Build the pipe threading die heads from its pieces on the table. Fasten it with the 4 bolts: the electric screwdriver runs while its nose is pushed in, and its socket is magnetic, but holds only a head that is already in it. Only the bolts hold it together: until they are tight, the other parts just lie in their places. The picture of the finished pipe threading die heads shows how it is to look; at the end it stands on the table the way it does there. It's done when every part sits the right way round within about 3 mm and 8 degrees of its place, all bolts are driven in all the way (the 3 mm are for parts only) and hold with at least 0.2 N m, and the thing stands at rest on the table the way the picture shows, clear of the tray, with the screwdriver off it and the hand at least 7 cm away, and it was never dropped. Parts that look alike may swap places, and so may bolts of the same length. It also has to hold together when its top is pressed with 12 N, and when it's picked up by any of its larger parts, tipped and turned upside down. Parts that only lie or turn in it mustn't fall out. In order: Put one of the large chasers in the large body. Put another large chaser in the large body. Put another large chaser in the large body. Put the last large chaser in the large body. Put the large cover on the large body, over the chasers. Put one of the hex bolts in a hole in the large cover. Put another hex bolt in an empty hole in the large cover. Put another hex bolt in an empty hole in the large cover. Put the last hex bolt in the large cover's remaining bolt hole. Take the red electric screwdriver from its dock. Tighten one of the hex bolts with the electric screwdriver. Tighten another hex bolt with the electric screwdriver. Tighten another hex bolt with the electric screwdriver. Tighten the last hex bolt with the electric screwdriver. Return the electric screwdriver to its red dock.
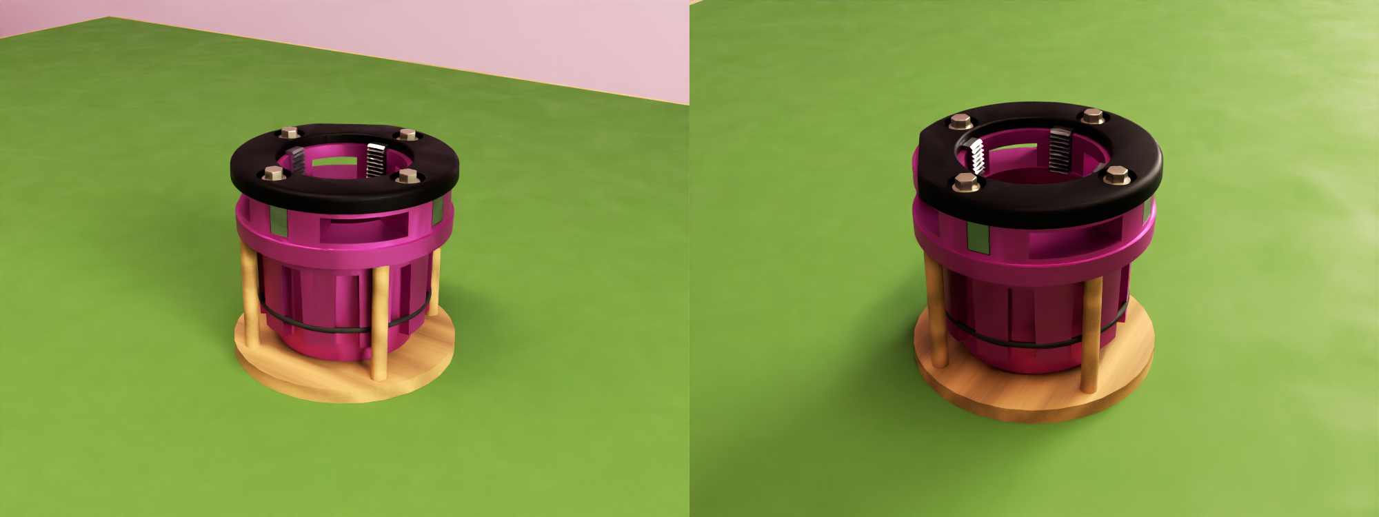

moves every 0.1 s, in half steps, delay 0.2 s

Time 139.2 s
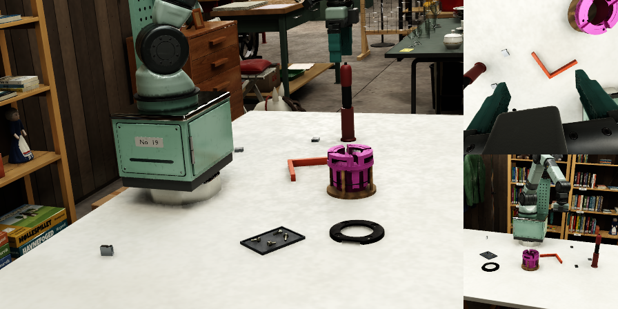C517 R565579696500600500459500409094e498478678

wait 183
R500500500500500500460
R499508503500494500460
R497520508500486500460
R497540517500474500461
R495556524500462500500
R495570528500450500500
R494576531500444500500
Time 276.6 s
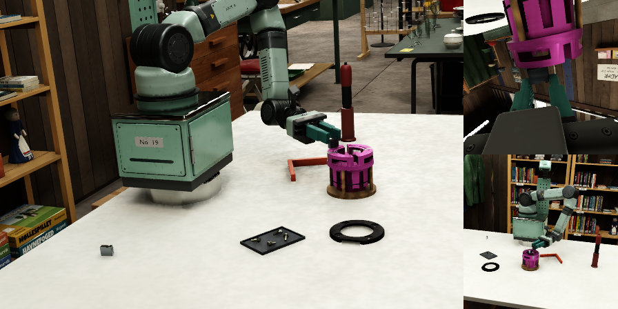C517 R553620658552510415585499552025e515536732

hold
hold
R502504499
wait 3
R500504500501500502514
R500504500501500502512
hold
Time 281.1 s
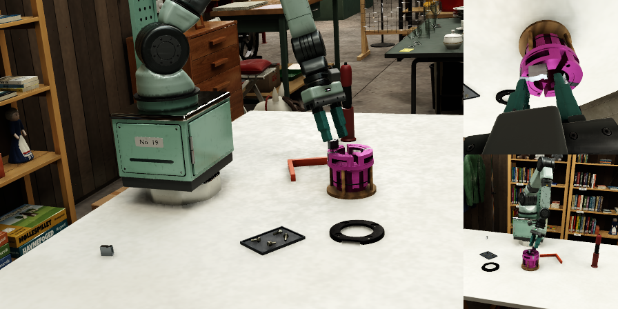C517 R554621657520593468586499551037e514490681

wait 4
R502500499501500502500
hold
R499500498
R497502499
R498504501
R500504500
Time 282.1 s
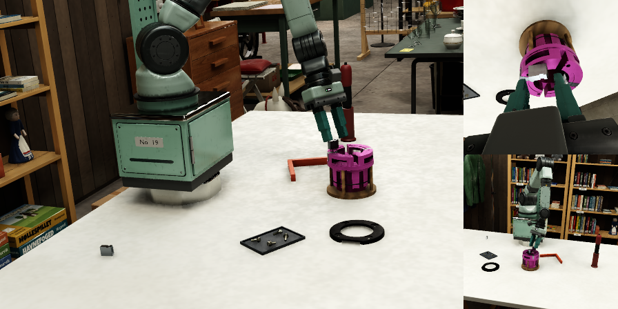C517 R554621656519593468586500552037e514490680

R500504500
hold
R501502502
hold
hold
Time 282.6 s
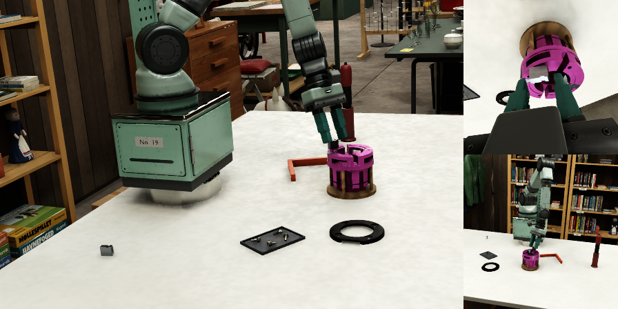C517 R554622656519593468586500552037e515491681

hold
hold
R500500500500502500463
hold
hold
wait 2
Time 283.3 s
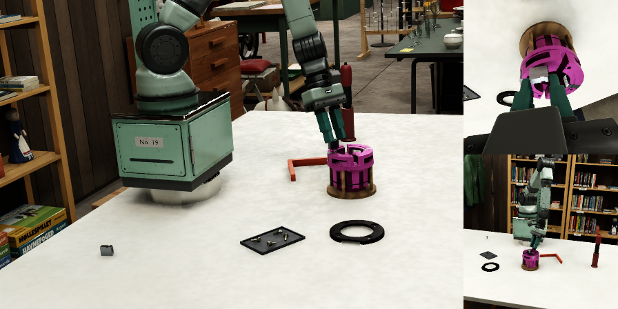C517 R554622657519593468586500551025e515491681

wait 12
R500498500
R500496500
R501492497500508500500
R502490499500522500500
R503490501500538500500
R503494501500552500500
R501496502499564498500
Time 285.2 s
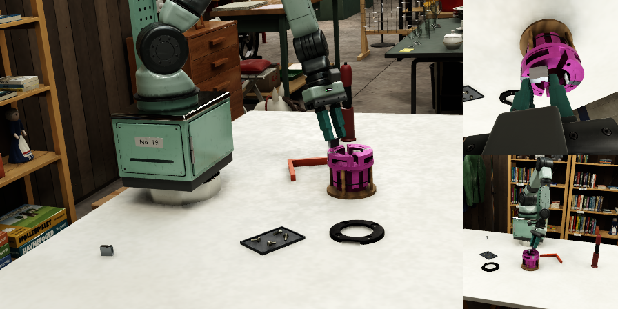C517 R555621656517593467589500545025e515490678

R502498505501574497500
R503498507501580497500
R503500507501582497500
R503500507499580498500
R504498509499580498500
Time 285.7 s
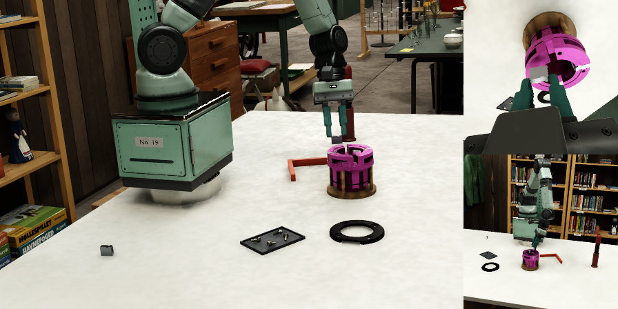C517 R555620657497593463599498488025e518493674

R506498508497580499500
R506498508497580499500
R507500510497578499500
R507498510498576496500
R509500509499570498500
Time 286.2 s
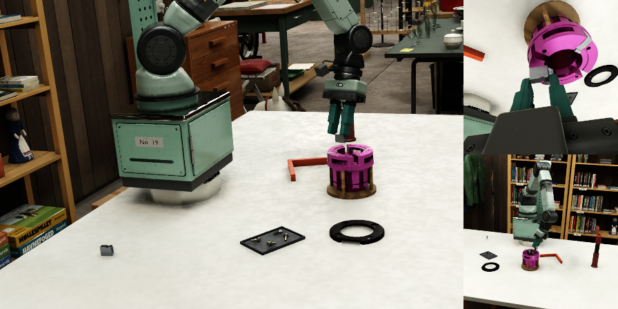C517 R556619660474592472567496426025e524499672

R510502509497562499500
R508506508498548501500
R504506505500530500500
R501504502500516500500
R500502500
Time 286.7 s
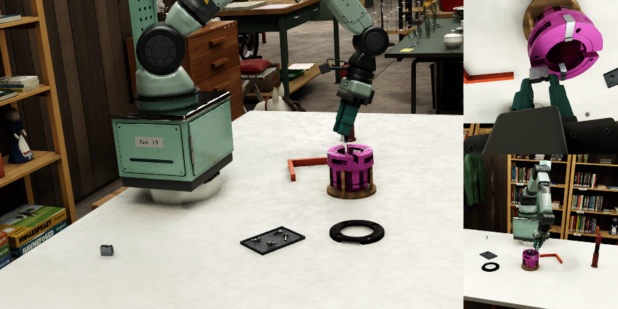C517 R558620662464592488515493401025e527503670

hold
hold
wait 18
R502502499
R502504499
R501506497
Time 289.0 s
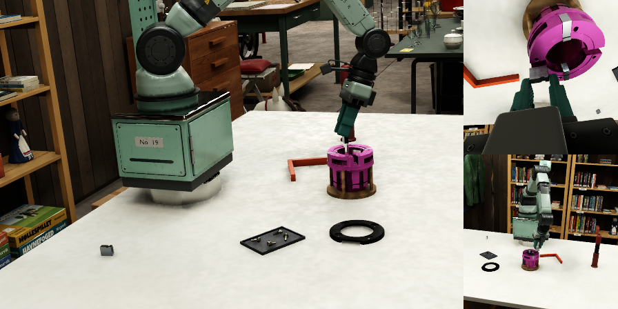C517 R559620662463592491508493401025e528504669

R500506500
R500508500
R500506500
R499506498
hold
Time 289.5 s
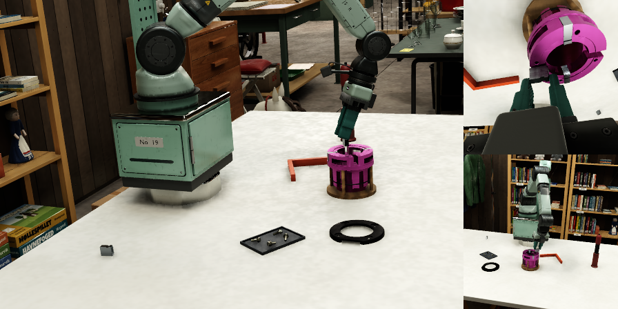C517 R559622662463592491508493401025e528505669

R500504500
R500504500
hold
hold
hold
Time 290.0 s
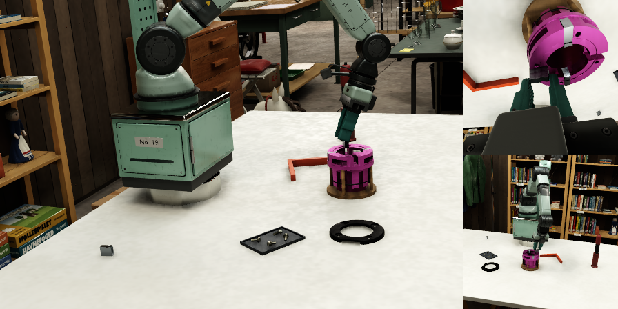C517 R559623662463592491508493401025e529505669

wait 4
R500504500503500501500
R501508502504500500500
R503514501507500501500
R503514501509500500500
R502514499509500500500
R500510500
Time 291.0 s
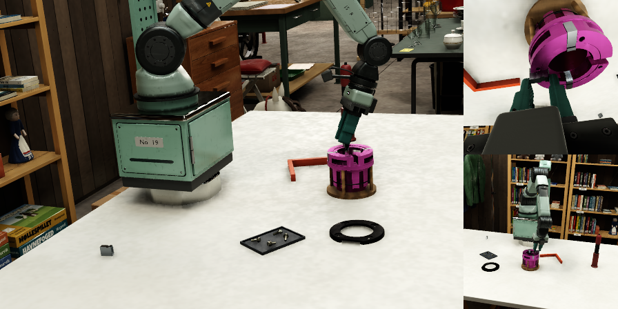C517 R559625662462592494508497400025e530507667

R499506498
R499504498
hold
R500504496
hold
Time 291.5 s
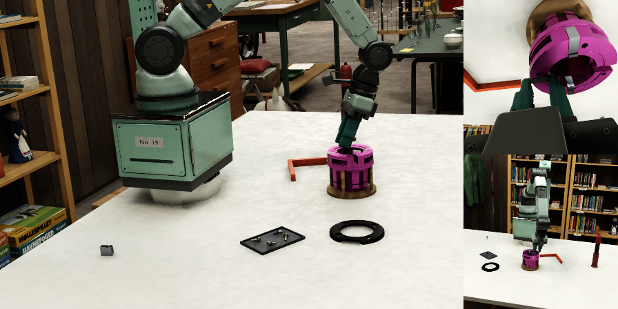C517 R559627662462593497508500400025e531508665

R501504497
R498504496
R498506496
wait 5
R498506496500500500515
R498506496500500500509
hold
hold
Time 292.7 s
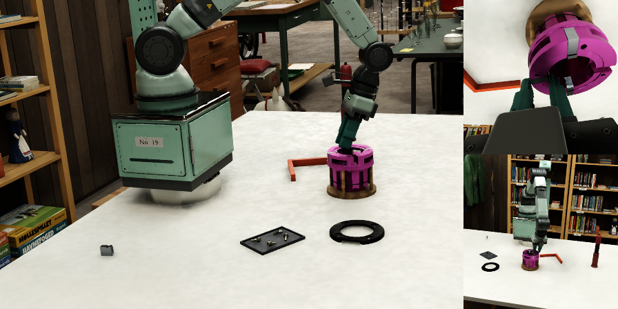C517 R559627662462593498508501400025e531508665

hold
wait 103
R500498500
R500494500
R500490500
R497484499500502500500
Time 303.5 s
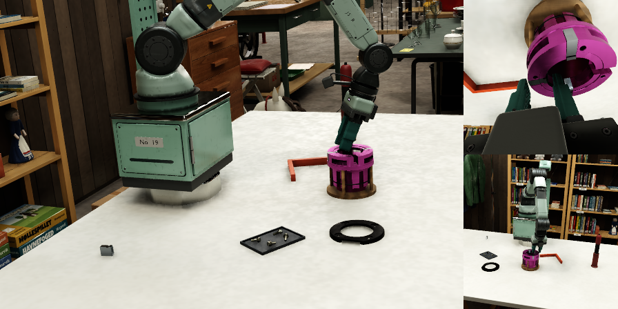C517 R559628661462593497508501400034e531509664

R489480494500508500510
R473480488499516498500
R453484477498526496500
R435490468499536494500
R426496456499546492500
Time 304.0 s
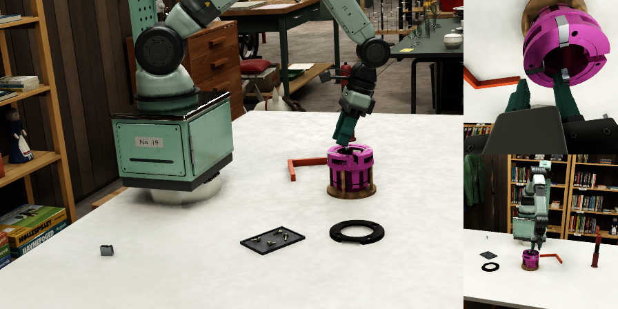C517 R556624660463593499502500400042e528505663

R426500447499552492500
R436502441497554493500
R442502428497556493500
R451502419496558491500
R457502414494558492500
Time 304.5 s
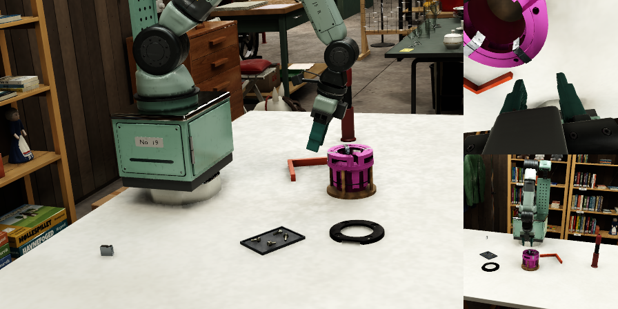C517 R539623648471595511463500407044e519495653

R463502416495554494500
R461502417494548496500
R454504417494544496500
R448506418494542496500
R442506419494540496500
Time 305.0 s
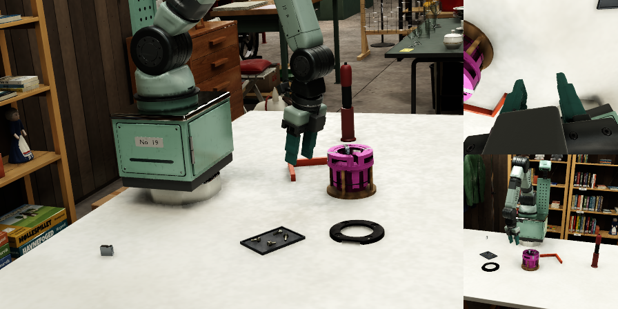C517 R528624627485597518424500435044e511492638

R435502417494540496500e464498453
R427500421495538498500
R426500432495536498500
R420500437493536499500
R420500444494534501500
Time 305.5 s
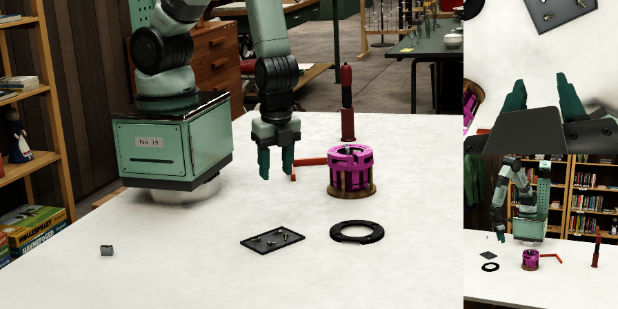C517 R513625606494598517406501466044e502492625

R419504446494532501500
R414506450496532500500
R412506456496534500500
R410504461494534501500
R407504469494534501500
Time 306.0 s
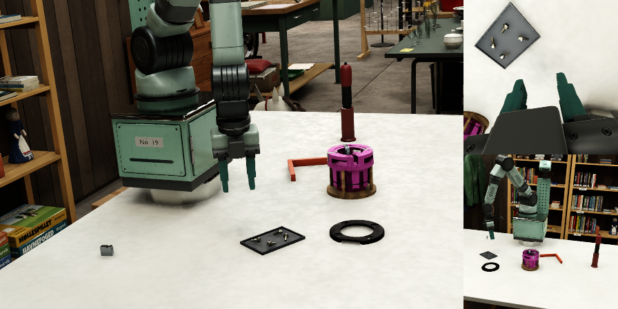C517 R492625592500599513400500496044e489491615

R410506481494534501500
R413506493495534502500
R408506506493536503500
R404506521493538503500
R404508536495542502500
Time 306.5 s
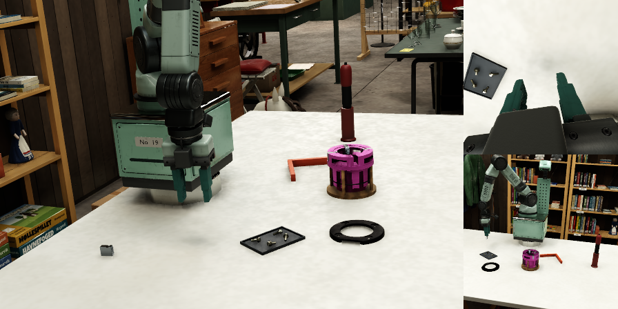C517 R469627585503600508404500526044e474491607

R409508541495544504500
R419506538495540504500
R437504530495532504500
R458502523497524503500
R476500515499516503500
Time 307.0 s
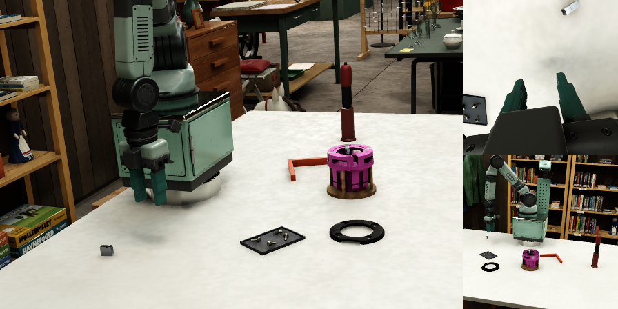C517 R446628592501600502419500559044e452490606

R488500508
hold
hold
hold
hold
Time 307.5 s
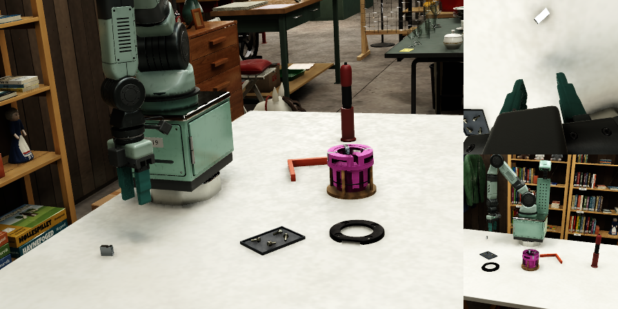C517 R439629596500600500427500568044e444489607

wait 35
R499500498499500498492
R496500491499498498500
R488504477503494497500
R476508460506488495500
R467512451511482491500
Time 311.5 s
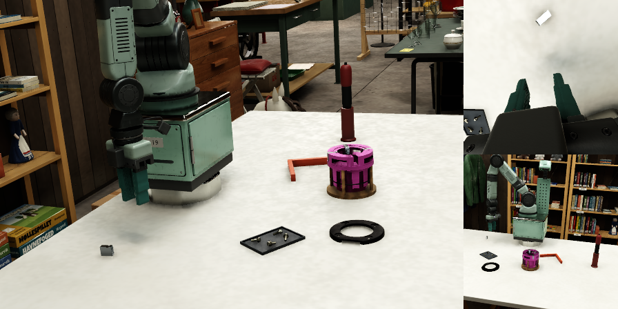C517 R439629594501600500426501568036e444489607

R462516458517476488500
R463520475520470487500
R465522491524462485500
R469526505527460486500
R471530513527462488500
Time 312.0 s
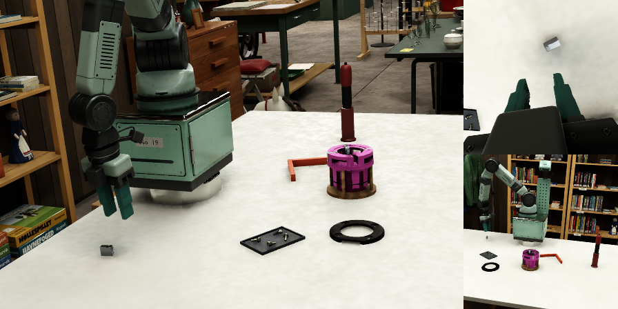C517 R430633585509599514414500551036e447497598

R476530515522470490500
R486526513513482494500
R492522508507488497500
R496516502
hold
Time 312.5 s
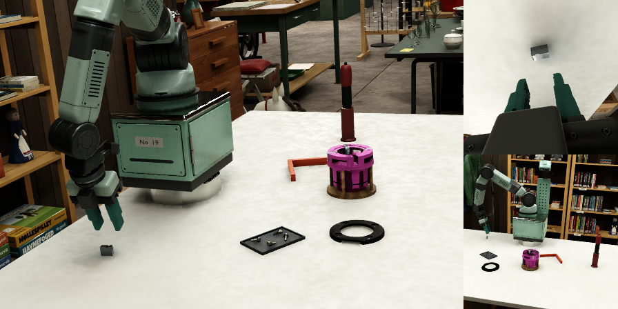C517 R425639588511593535404501527036e444509589

R499504498
hold
R500500500
hold
hold
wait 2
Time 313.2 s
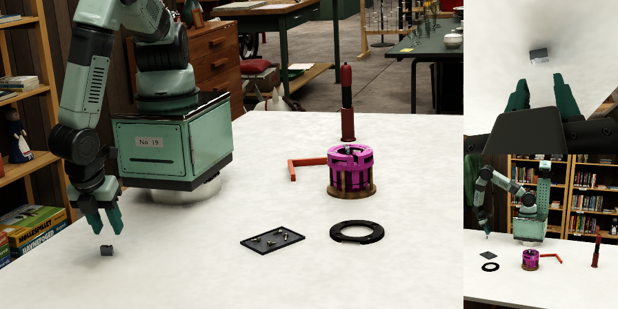C517 R424641588510593536403501526036e443512588

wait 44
R500502500
R501506497
R500510496501502502500
R499514494
R498518496
R497522497500502500500
R496522495500504500500
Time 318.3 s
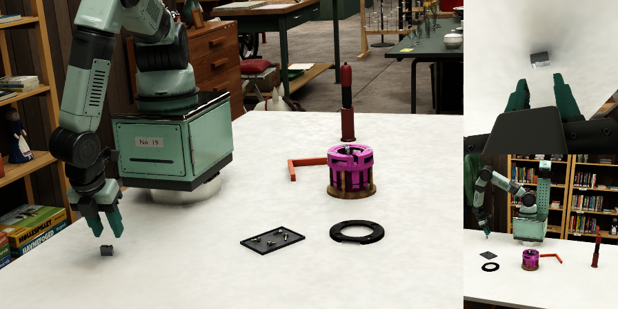C517 R424643587510593536404500527036e444514587

R496518495
R498512496
R499508498
R499508498
hold
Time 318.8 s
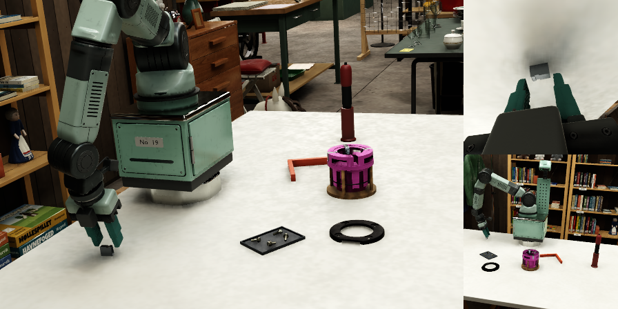C517 R423647587511593536404500528036e442518585

hold
hold
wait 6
R500500500500500500464
hold
hold
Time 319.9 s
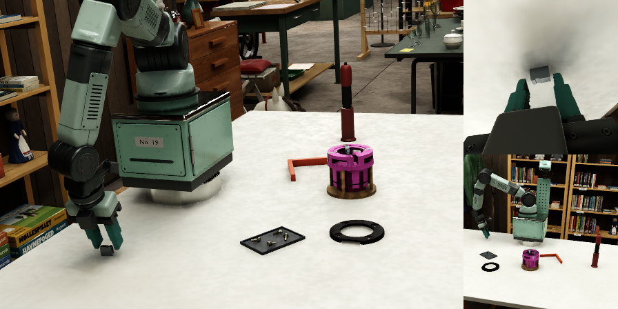C517 R423648586511593536404500528036e442519584

hold
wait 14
R500496500
R500490500
R503482501500498500500
R510476502500496500500
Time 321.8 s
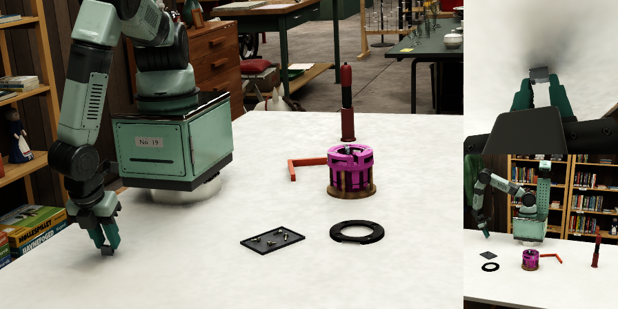C517 R423648586511593536404500528025e442519585

R528470505500488500500
R548466505502480499500
R566464501502472499500
R575466497502468499500
R585468490499464498500
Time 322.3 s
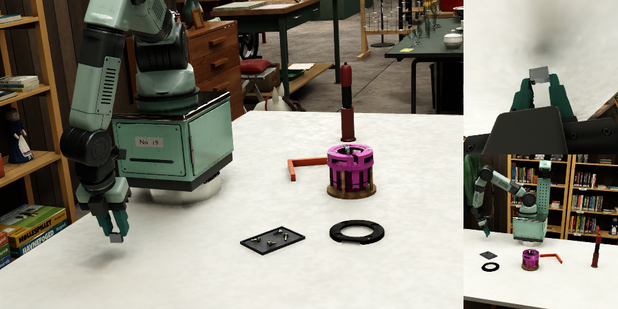C517 R430641587507593537402500518025e448512587

R593470487499464498500
R596472490501466497500
R599472496502466499500
R594474500499468498500
R594476504499468498500
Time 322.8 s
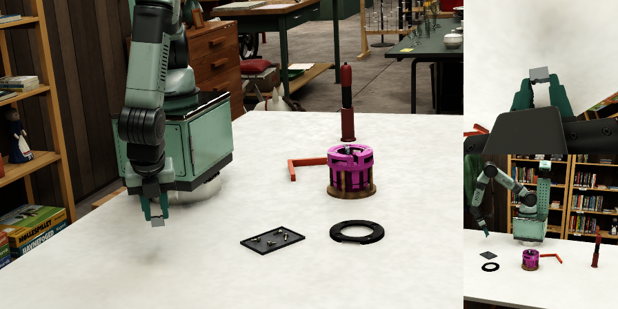C517 R453633585497593538401502488025e466505593

R596476510501470497500
R597476516502470499500
R593476522500472500500
R588478531500472500500
R586482536501472497500
